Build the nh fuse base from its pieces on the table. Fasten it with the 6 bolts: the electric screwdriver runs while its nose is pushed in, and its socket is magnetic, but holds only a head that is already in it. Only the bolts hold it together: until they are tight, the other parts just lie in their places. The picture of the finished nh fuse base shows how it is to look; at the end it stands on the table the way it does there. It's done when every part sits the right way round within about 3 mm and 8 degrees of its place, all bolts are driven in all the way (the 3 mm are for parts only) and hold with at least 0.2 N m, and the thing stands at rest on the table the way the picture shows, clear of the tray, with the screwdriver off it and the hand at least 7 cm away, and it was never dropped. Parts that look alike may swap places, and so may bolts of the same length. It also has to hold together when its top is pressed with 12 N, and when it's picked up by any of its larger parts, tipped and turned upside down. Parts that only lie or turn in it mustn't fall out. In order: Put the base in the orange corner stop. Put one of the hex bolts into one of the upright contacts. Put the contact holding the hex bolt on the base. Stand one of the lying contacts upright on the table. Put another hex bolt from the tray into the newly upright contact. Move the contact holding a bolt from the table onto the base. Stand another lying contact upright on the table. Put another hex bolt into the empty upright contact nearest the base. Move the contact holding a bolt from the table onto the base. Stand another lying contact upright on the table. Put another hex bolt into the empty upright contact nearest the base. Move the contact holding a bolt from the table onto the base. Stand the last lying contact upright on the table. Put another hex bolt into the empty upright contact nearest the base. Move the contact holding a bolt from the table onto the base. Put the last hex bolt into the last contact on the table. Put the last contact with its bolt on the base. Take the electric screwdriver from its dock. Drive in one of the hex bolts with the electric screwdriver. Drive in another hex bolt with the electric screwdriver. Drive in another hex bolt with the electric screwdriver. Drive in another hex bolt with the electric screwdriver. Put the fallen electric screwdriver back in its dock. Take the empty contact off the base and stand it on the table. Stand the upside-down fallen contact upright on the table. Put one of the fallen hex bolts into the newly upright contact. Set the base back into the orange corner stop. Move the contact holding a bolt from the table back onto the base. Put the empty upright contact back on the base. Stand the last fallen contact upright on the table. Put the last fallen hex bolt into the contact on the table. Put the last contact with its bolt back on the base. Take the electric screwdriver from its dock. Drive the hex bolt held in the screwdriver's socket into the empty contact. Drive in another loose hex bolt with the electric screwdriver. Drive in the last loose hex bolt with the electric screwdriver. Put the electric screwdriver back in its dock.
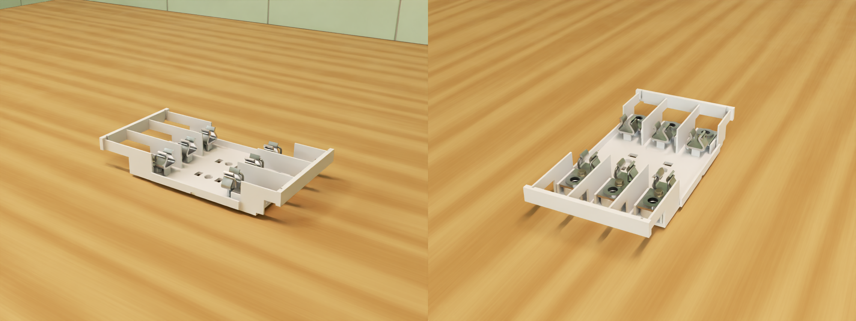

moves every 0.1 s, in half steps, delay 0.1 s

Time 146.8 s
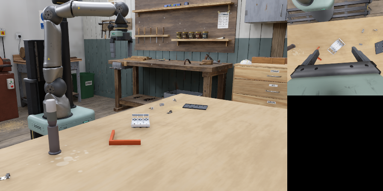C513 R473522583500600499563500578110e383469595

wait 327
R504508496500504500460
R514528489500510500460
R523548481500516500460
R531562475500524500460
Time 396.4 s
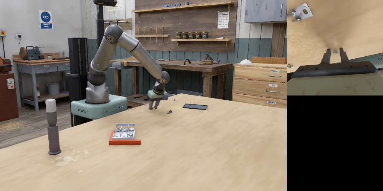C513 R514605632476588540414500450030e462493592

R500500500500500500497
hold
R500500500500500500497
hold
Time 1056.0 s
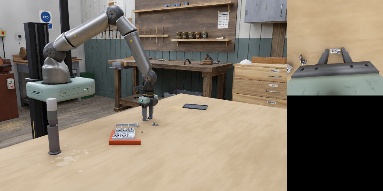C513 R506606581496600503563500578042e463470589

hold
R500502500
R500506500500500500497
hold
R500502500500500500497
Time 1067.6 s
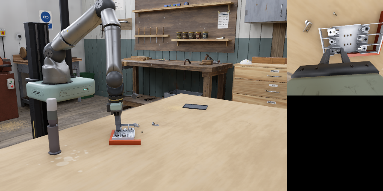C513 R471602534504600502502502400034e455463571

hold
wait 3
R500502500
R500506500
R500510500e500512500
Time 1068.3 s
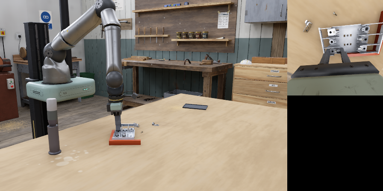C513 R471602534504600502502502400034e455463571

R500508500
hold
hold
hold
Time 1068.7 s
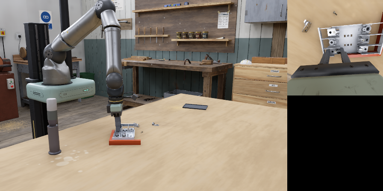C513 R471604534504600502502502400034e455464571

hold
hold
hold
hold
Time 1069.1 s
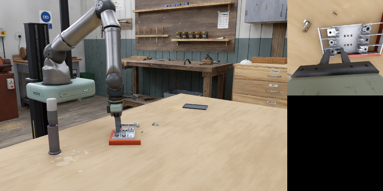C513 R471604534504600502502502400034e455464571

hold
hold
hold
hold
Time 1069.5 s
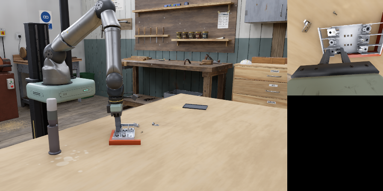C513 R471604534504600502502502400034e455464571

hold
hold
hold
hold
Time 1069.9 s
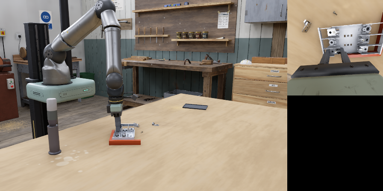C513 R471604534504600502502502400034e455464571

hold
R500502500500500500505
hold
hold
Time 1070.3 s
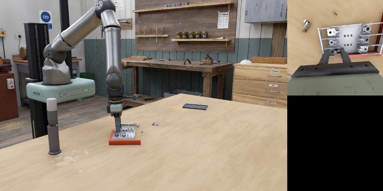C513 R471604534504600502502502400039e455464571

hold
hold
hold
hold
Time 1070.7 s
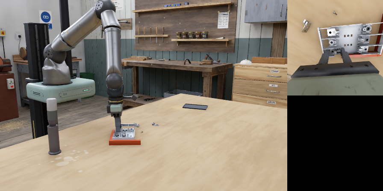C513 R471604534504600502502502400039e455464570

hold
hold
hold
hold
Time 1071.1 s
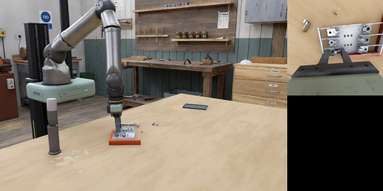C513 R471604534504600502502502400039e455464570

hold
hold
hold
hold
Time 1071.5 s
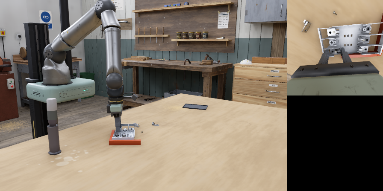C513 R471604534504600502502502400039e455464570

hold
hold
hold
hold
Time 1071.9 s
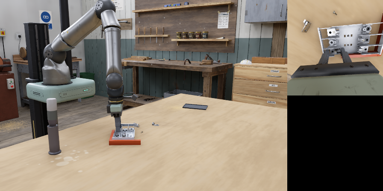C513 R471604534504600502502502400039e455464570

hold
hold
hold
hold
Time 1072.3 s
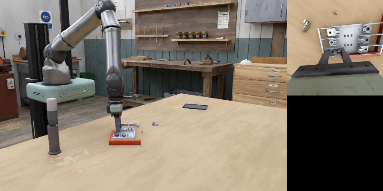C513 R471604534504600502502502400039e455464570

hold
hold
hold
hold
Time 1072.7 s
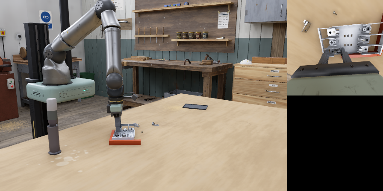C513 R471604534504600502502502400039e455464570

hold
hold
hold
hold
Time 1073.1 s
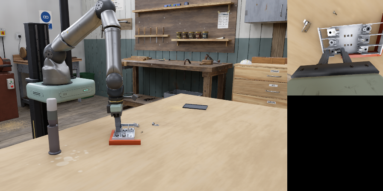C513 R471604534504600502502502400039e455464570

hold
hold
hold
hold
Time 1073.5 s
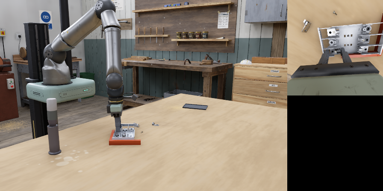C513 R471604534504600502502502400039e455464570

hold
hold
hold
hold
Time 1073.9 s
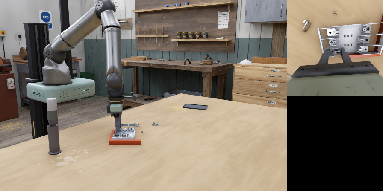C513 R471604534504600502502502400039e455464570

hold
hold
hold
hold
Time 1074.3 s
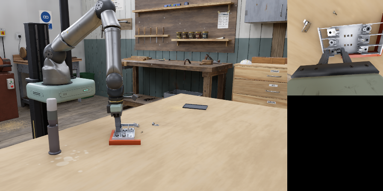C513 R471604534504600502502502400039e455464570

hold
hold
hold
R500498500
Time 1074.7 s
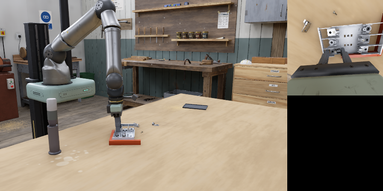C513 R471604534504600502502502400039e455464570

R500482500
R500458502500500500503
R513450511500488500500
R535456522500470500500
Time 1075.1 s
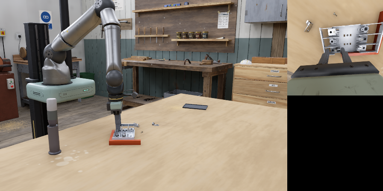C513 R471599534504600502502502400040e453461573

R553476528500454500500
R562498533500444500500
R566514537498442500500
R568516539498442500500
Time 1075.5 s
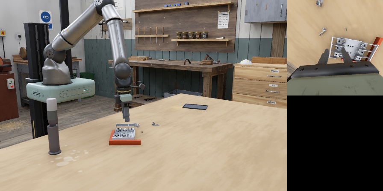C513 R481594540504600503534502406042e453459580

R568514539500440500500
R566512537500440500500
R566512537500440498500
R564512535500442498500
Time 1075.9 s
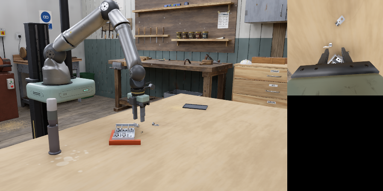C513 R496597548502600504573501432042e458465584

R558512535500444500500
R556514535500448498500
R543512528500460498500
R529508517500472500500
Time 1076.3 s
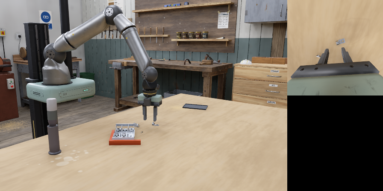C513 R511600557501600504596500473042e463472586

R518504509500482500500
R510502506500490500500
R504500504
R502502502500498498500
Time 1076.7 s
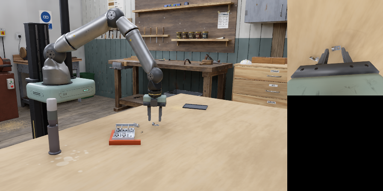C513 R515601559500600504599501485042e464474586

R502502500
R502500500500498500500
hold
hold
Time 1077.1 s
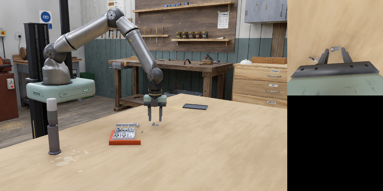C513 R515601559501600504599500486042e464474586

hold
hold
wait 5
R500508500
R502526498
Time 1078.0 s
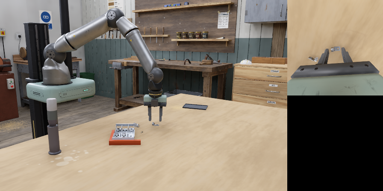C513 R515601559500600504599500486042e464474586

R504534496
R502520498
Re500504490
R500500500
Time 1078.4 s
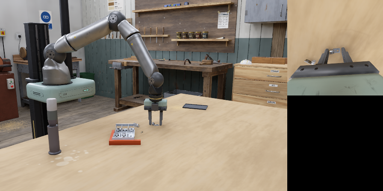C513 R516607559500600504599500486042e466478585

hold
hold
hold
hold
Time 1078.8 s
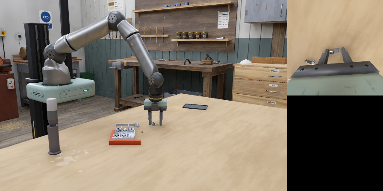C513 R516606559500600504599500486042e466477584

hold
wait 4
R502502500
R502502500500500500497
R500502500
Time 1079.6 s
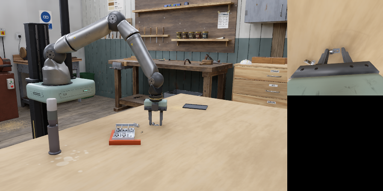C513 R516607559500600504599500486042e466478584

R500500500500500500497
hold
R500500500500500500497
hold
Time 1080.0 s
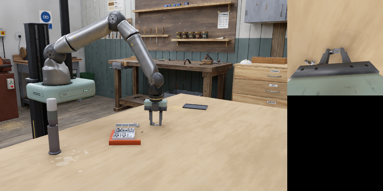C513 R516607559500600504599500486034e466478584

R500500500500500500497
hold
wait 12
R500496502
R500476502
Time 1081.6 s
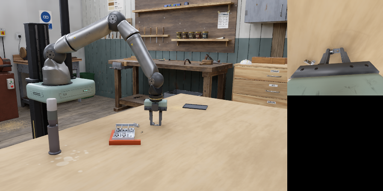C513 R516607559500600504599500486034e466478584

R496452500
R488432493500496500500
R477428485500486500500
R469450477500460500500
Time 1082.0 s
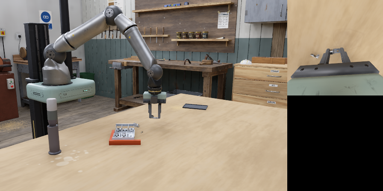C513 R514595558501600504599500489034e462471585

R463478474500438502500
R456494468500430502500
R450500466502430500500
R448504464502432500500
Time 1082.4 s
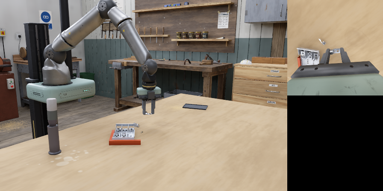C513 R504590551498600504591500541033e454462575

R450506462500434502500
R452504464500432500500
R450502466500432500500
R446502466500434500500
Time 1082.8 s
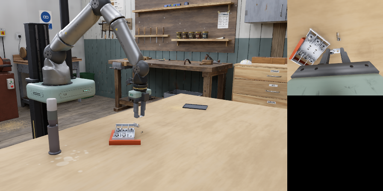C513 R494591544496600503563500578033e450460568

R448502466500434500500
R448504464500434500500
R454508468500438500500
R465518478500452502500
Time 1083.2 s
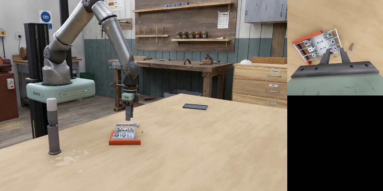C513 R482592536496600501517499599033e443457559

R477526487500470500500
R490526496500486500500
R500518498
R502512500
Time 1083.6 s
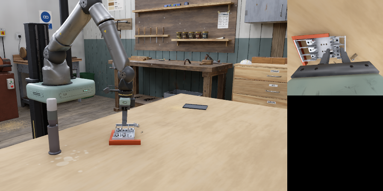C513 R478597534495600501496499600033e441459554

R500508500
R498504500
R500502500
hold
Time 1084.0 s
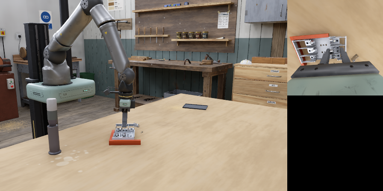C513 R478599534495600500497499600033e443461553

hold
R500500500
hold
hold
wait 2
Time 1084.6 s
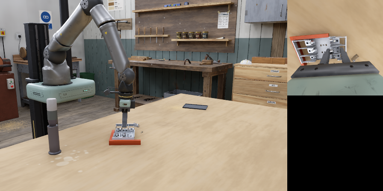C513 R478599534495600500497499600033e443461553

hold
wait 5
R500504500
R500512500502500498500
R500520502
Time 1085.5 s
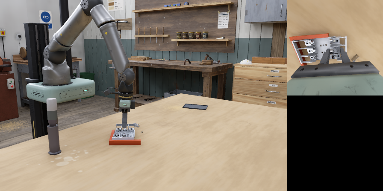C513 R478599534495600501497499600033e443461553

R500518502502500500500
R500510502502500500500
hold
hold
